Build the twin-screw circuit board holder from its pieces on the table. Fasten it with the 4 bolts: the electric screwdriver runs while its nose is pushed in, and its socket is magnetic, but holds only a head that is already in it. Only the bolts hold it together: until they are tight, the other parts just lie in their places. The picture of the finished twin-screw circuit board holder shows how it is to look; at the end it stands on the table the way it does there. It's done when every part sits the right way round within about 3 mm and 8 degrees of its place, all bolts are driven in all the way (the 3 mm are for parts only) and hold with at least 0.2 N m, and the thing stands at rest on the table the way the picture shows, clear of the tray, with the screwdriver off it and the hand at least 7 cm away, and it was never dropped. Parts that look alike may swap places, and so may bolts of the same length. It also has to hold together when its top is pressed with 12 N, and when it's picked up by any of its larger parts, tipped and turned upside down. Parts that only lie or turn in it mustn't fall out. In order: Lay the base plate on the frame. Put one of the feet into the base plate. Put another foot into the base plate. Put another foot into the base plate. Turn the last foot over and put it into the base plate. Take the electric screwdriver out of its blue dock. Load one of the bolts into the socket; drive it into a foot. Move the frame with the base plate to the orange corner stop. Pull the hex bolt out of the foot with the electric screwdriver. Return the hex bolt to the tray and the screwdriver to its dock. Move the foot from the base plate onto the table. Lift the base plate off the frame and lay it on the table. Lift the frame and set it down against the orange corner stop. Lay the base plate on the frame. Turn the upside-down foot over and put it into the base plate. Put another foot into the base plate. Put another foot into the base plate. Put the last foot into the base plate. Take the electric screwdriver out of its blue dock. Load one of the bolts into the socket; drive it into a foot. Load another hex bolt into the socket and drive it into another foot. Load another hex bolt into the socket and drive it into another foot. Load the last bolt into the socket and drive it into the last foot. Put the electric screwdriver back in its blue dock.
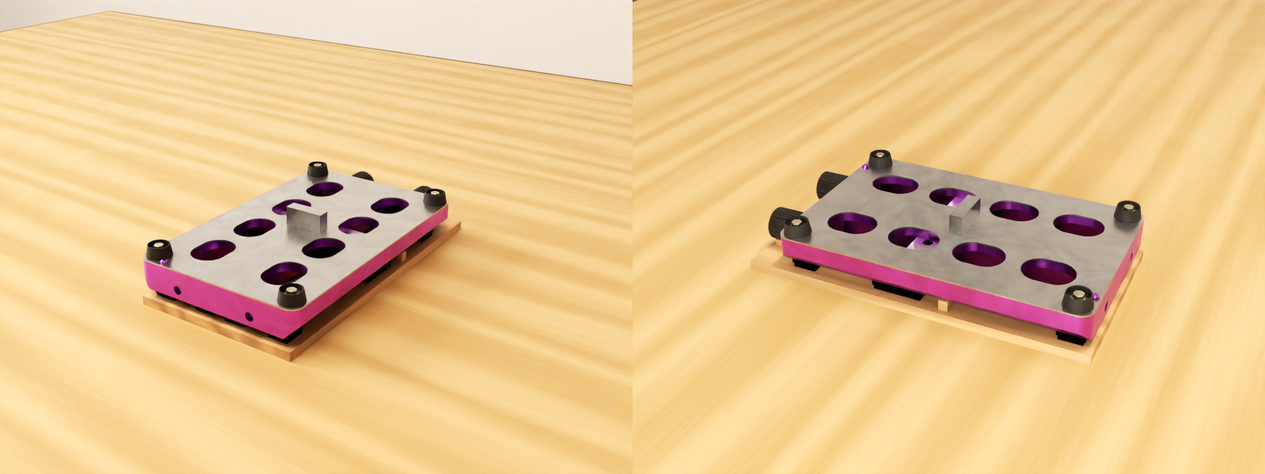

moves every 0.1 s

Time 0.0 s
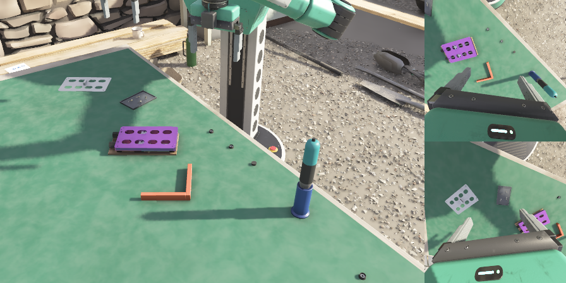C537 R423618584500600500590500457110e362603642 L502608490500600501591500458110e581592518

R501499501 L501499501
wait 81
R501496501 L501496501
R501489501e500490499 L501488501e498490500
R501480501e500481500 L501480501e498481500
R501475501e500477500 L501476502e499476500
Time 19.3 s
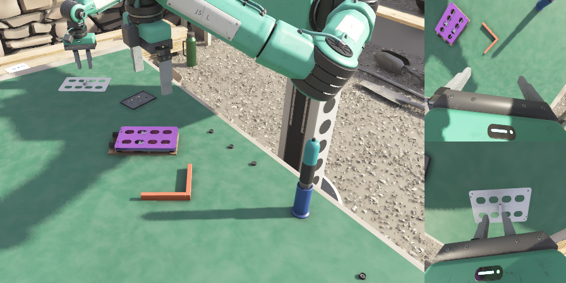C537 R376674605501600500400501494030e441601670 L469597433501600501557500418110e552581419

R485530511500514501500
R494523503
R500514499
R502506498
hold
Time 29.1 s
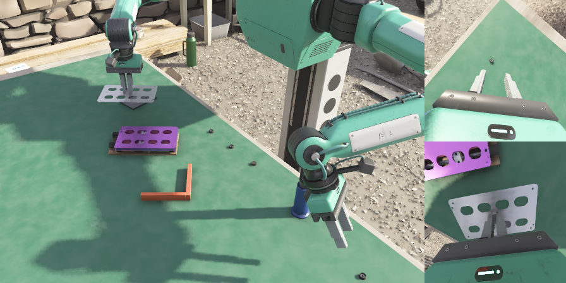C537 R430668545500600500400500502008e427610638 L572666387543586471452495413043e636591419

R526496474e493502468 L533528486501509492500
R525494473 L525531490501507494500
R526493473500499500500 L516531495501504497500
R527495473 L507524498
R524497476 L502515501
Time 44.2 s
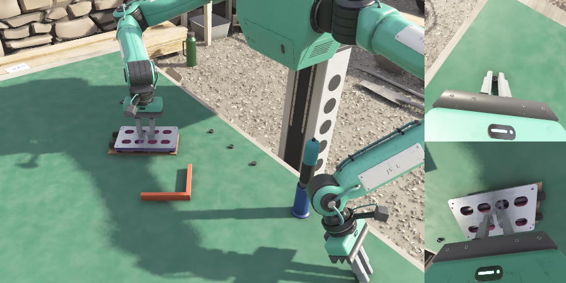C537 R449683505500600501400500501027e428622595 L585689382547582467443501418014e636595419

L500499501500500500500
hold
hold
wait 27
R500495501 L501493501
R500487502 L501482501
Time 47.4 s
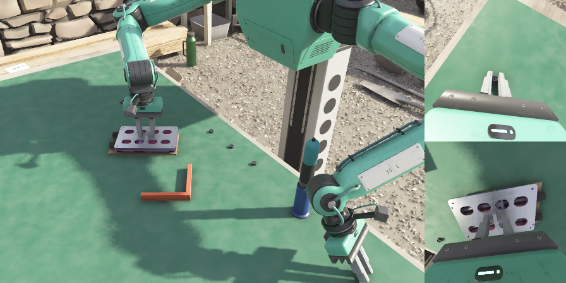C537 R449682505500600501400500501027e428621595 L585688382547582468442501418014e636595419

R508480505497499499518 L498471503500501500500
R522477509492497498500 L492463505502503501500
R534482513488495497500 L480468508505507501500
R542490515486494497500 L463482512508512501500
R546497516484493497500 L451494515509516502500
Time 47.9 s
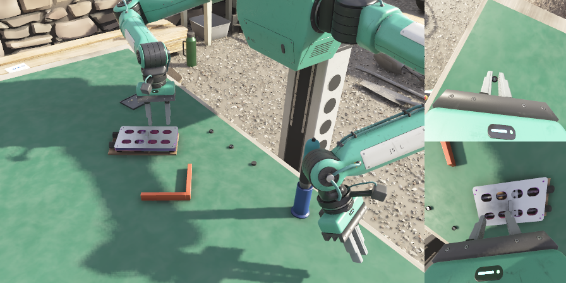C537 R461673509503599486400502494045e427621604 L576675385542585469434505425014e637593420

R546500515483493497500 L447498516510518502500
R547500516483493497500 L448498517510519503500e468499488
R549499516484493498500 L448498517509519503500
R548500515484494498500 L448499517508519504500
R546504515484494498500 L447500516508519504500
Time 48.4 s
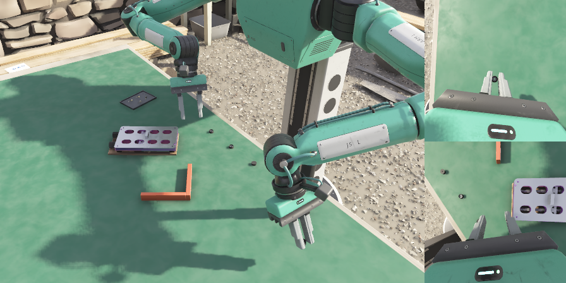C537 R486673517510590458402502481045e431630619 L548674393528592472413512453014e621593414

R538510513486495499500e512525521 L447499516508519504500e464500491
R528519510489497499500 L446499517507520504500
R516522505494498499500 L446499518505520504500
R507518502497499500500 L446500521505520504500
R502512501 L448500524505521505500
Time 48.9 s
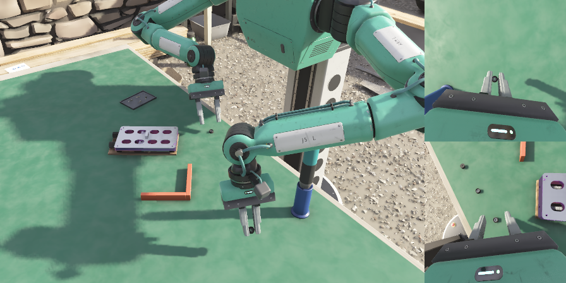C537 R499682521514582444403500475045e437641627 L520675401512596476401510488014e602594410

R500505501 L450499527504522505500e467501499
L453498531503523506500
L455498535503524506500
L459499540502525506500e473503501
Re496501497 L464497544501525507500
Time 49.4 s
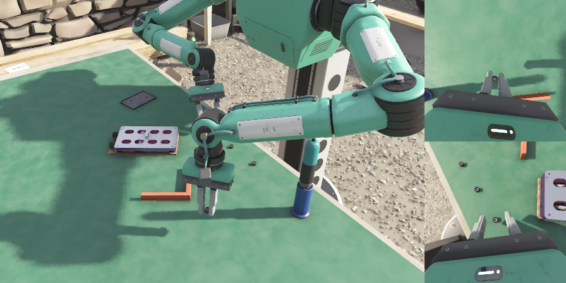C537 R499684521514582444403500475045e438642628 L495675418493598481405499531014e586595410

L471497548500525507500
L476497551499525508500
L481499553498524507500
L482497554498524507500
L484495555497523508500
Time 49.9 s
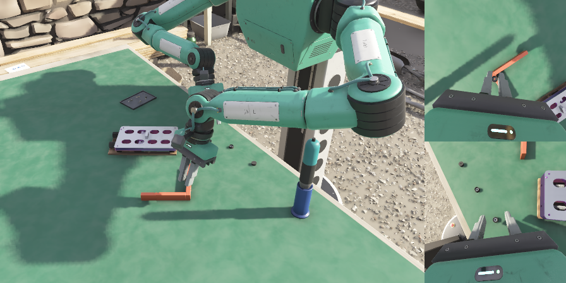C537 R499683521514582444403500475045e437642627 L481674444474595486429490570014e576597412

L487494556496523508500
L488495556495523508500e475502506
L487499554494522508500
L485499553493522509500
L485498554492521509500
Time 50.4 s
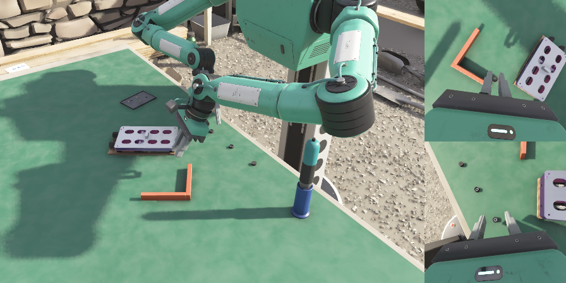C537 R499683521514582444403500475045e437642627 L474673473455589492465491593014e563599415

L486498552492520509500
L487503546493518508500
L491510533494513506500
L496514515
L499511504
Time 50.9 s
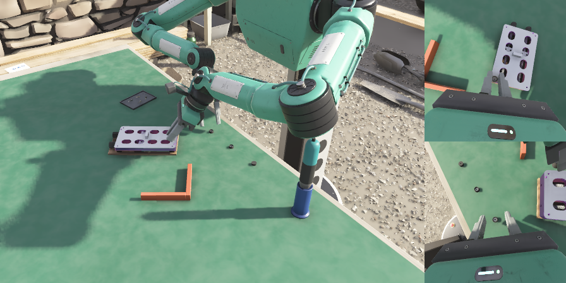C537 R499683521514582444403500475045e437642627 L467676492443582495491500600014e549605422

L501506500
L501501500
hold
hold
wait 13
L501500500
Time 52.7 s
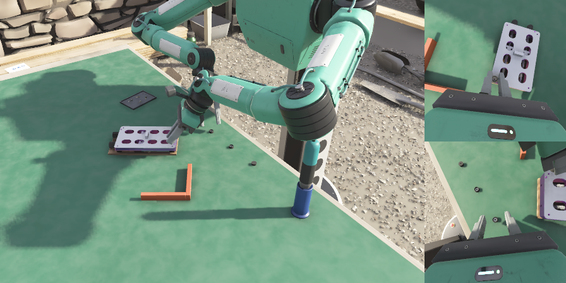C537 R499683521514582444403500475045e437642627 L467678492444582495491500600014e549606422

L500502500
L500505500
L501506501
L502506501
L502505501
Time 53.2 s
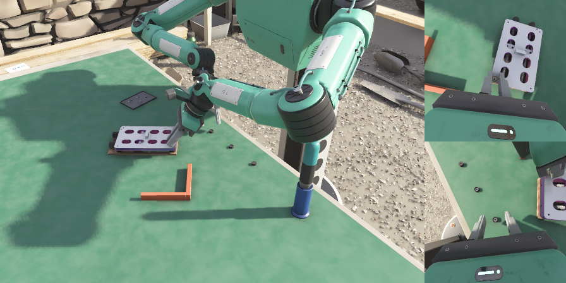C537 R499683521514582444403500475045e437642627 L467681493444582495491500600014e549608422

L501505500
L501505500
L501504500
L501499500
hold
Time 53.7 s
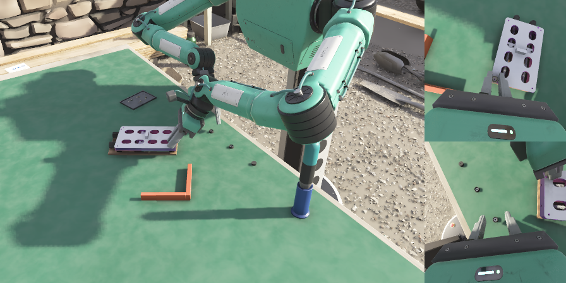C537 R499683521514582444403500475045e437642627 L468682492443582495491500600014e549609422

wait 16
L501500500
hold
hold
L500500500
hold
hold
hold
hold
hold
hold
L501500500
hold
hold
hold
hold
hold
hold
hold
hold
hold
L501500499500501500515
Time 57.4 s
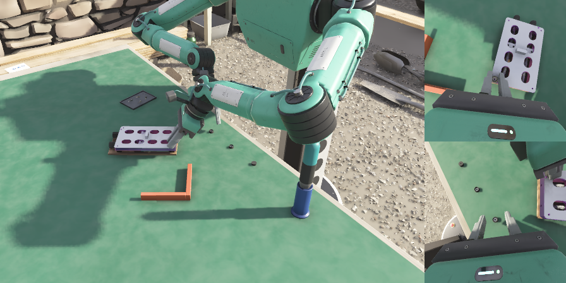C537 R499683521514582444403500475045e437642627 L468682492443582495491500600014e549609422

L501500499500501500510
L501500500500500500500
hold
hold
hold
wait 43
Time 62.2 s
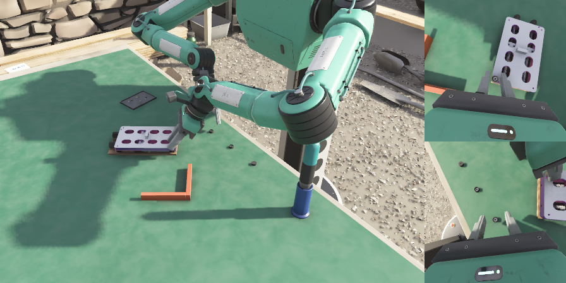C537 R499683521514582444403500475045e437642627 L468682492443582496492500600024e550609422

R501500500500500500482
R502503500
R503505499
R503505499
R503505499
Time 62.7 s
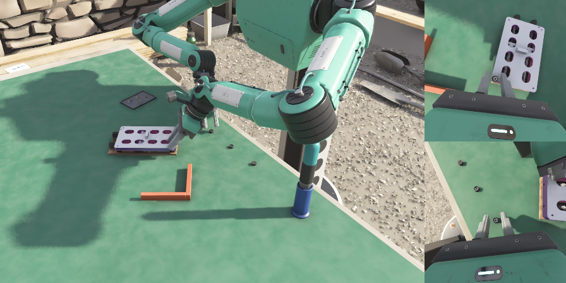C537 R499685520514582444403500475027e438643627 L468682492443582496492500600024e550609422

R502506499
R502506500
R502505500
R502504500
R501505500
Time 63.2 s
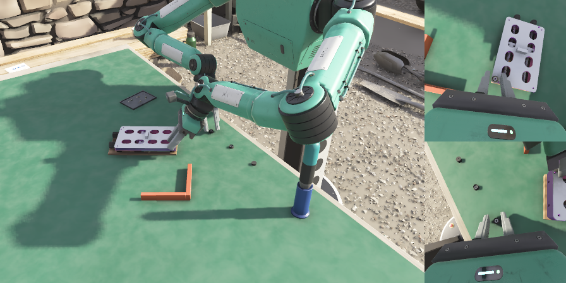C537 R500689520514582444403500475027e439645627 L468682492443582496492500600024e550609422

R500505501
R500505501
R500504501
R501499500
hold
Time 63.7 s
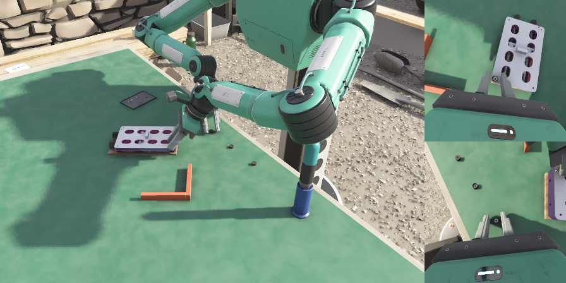C537 R500689520514582444403500475027e440645627 L468682492443582496492500600024e549609422

hold
R500500501
hold
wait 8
R501499501500500500494
hold
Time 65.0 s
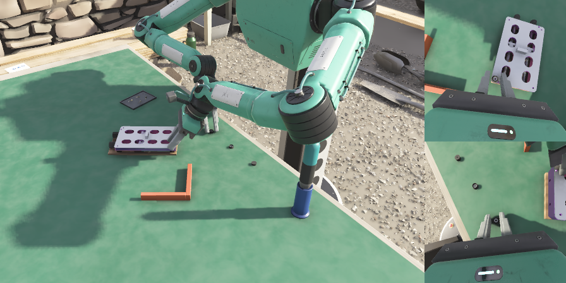C537 R500689520514582444403500475020e440645627 L468682492444582496492500600024e550609422

R501499501500500500494
hold
R501499500500500500495
hold
R501499500500500500495
R501500500500500500504
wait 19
R501498501 L501498500
R501490502 L501490500
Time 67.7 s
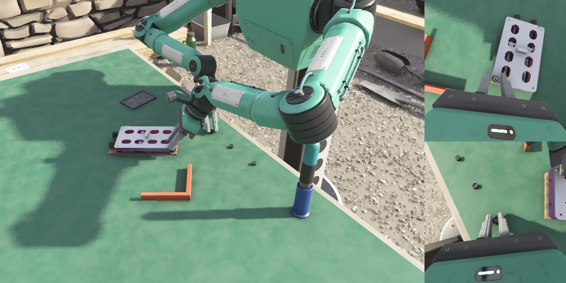C537 R500689520514582444403500475015e440645627 L468682492444582496492500600024e550609422

R501479502 L503482500500501500520
R498468501500501501500 L516479503500507499500
R491463500501503501500 L532482506499514498500
R476470496501508500500e488480499 L543490509499519497500
R461482493501513500500 L548497511500522498500
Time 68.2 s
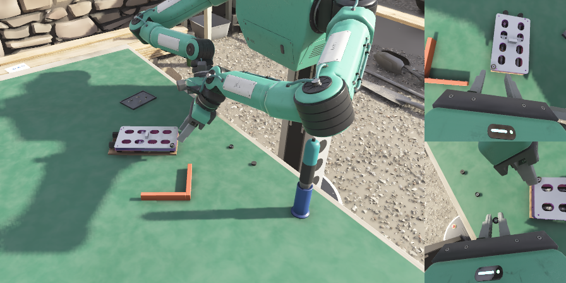C537 R495675520511582444402500481015e435639626 L479674494446584505509501600044e557600417

R451491492500516500500 L550499513501523499500
R450496492499516501500 L551499514501523500500
R455502492499515501500e498494509 L551501513501523500500
R465507493499512500500 L549505511501521501500
R480511496500507500500 L539514507501517502500
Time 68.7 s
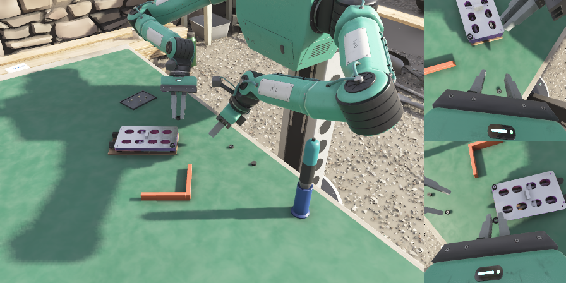C537 R471674516496582443400500507015e434634631 L505674501452583527548499588044e576596412

R493513500 L527521505501512502500
R500509501 L514522502
L505517501500502500500
L502509501
R500499501 L501502501
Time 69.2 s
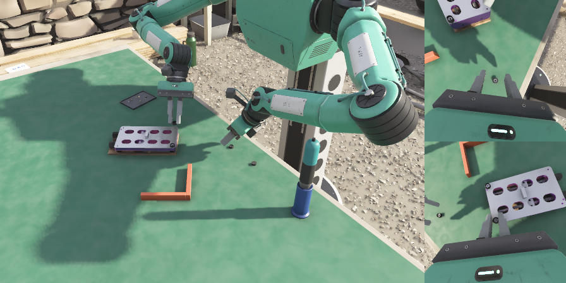C537 R470678515495582443400500510015e435636632 L512683502454582533558500582044e582601411

hold
hold
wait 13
R501501501
R501503500
R501504500499500501500
